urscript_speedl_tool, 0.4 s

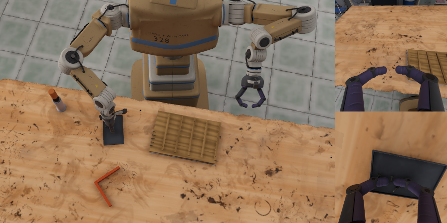R -232 1741 616, 0 100 0, 24 0 -97, 9, tips 0 -13 129, 0 13 130. L 384 1509 614, -3 67 -74, -100 0 4, 17, tips 0 17 130, 0 -16 130. Base. Camera 1742, 2 93 37, 100 -2 0

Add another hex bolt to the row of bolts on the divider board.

speedl(in_tool([0.004, 0.001, -0.003, 0.00, 0.00, 0.00]), a=5) # right
rq_move(253) # right
set_thumb([0.000, 0.010, 0.003]) # right
set_index([0.000, -0.014, 0.001]) # right
speedl(in_tool([0.000, 0.000, 0.000, 0.00, 0.00, 0.00]), a=5) # left
rq_move(221) # left
set_thumb([0.000, 0.000, 0.000]) # left
set_index([0.000, 0.000, 0.000]) # left
set_base([0.000, 0.000, 0.000])
